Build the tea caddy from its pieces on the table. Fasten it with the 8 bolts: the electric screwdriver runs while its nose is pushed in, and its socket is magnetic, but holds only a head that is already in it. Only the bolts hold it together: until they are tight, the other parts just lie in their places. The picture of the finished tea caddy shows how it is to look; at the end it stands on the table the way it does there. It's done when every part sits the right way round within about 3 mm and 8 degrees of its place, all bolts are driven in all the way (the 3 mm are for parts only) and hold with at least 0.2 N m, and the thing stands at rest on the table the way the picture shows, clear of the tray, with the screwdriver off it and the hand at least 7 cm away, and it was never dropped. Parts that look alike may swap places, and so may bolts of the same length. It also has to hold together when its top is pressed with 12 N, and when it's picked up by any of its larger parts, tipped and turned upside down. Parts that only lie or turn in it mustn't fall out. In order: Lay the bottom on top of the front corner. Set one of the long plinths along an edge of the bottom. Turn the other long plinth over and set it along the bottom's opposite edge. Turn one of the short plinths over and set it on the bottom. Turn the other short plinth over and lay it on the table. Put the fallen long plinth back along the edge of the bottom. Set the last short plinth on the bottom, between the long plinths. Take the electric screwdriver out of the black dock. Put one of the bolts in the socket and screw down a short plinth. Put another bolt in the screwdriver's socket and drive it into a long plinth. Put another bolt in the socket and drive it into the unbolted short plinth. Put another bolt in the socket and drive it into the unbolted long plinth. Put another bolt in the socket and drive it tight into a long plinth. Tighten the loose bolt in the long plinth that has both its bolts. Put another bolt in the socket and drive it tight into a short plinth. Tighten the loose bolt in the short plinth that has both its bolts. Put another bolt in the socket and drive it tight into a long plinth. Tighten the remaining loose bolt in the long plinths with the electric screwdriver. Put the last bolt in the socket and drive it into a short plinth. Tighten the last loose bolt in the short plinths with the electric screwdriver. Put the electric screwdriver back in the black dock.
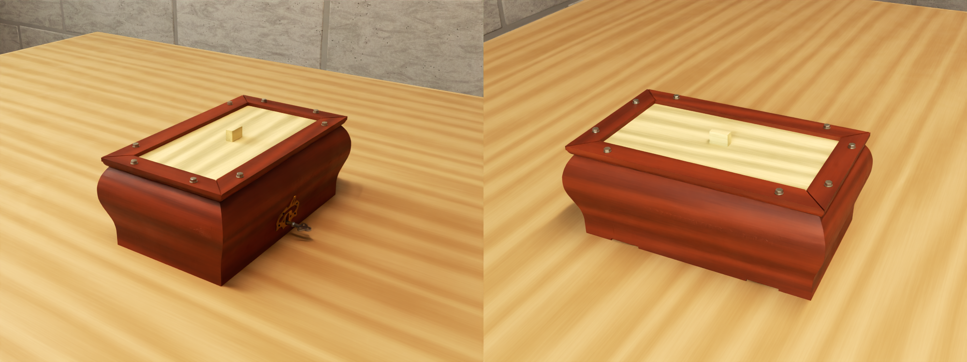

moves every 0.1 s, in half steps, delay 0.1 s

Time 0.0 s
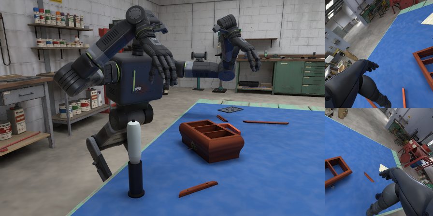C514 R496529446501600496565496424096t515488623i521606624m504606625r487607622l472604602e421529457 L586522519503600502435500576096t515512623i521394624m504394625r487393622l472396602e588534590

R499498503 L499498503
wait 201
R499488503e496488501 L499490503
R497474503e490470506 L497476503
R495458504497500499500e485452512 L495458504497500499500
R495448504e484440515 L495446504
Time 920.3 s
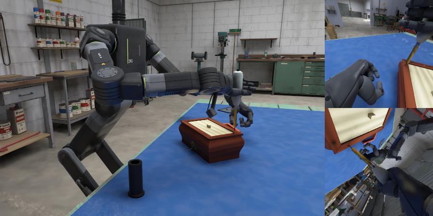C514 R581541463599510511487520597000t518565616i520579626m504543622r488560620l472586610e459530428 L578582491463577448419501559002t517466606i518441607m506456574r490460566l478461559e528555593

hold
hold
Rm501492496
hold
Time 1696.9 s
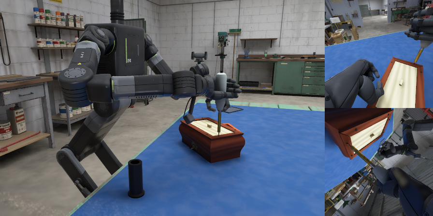C514 R563540447600506505494519598000t518566616i521578626m504542622r488559620l472564609e438530421 L556567495483588455407501536002t517465606i518441608m507456574r490459566l479461560e520562597

hold
R498498501
R500496500
hold
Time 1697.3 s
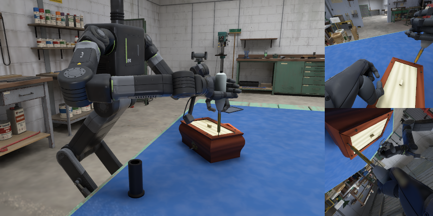C514 R562540447600507505494519598000t518566616i521578626m504542622r488559620l472564609e438530421 L556567495483588455407501536002t517465606i518441608m507456574r490459566l479461560e520562597

R501496504
hold
R500494504
hold
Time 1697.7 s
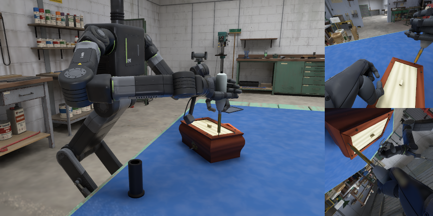C514 R563541447600506505494519598000t518566616i521578626m504542622r488559620l472564609e438530421 L556567495483588455407501536002t517465606i518441608m507456574r490459566l479461560e520562597

L499498503
R497496503
hold
R499498503
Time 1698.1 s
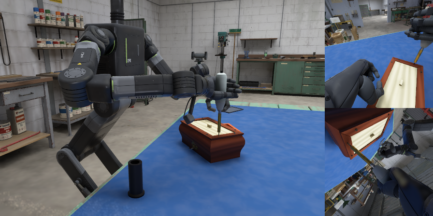C514 R562540447600506505494519598000t518566616i521578626m504542622r488559620l472564609e438530421 L556567495483588455407501536002t517465606i518441608m507456574r490459566l479461560e520562597

hold
Rm501494497
hold
hold
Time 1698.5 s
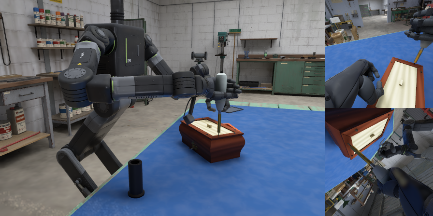C514 R563541447600506505494519598000t518566616i521578626m504542622r488559620l472564609e438530421 L556567495483588455407501536002t517465606i518441608m507456574r490459566l479461560e520562597

hold
Re500508504
hold
hold
hold
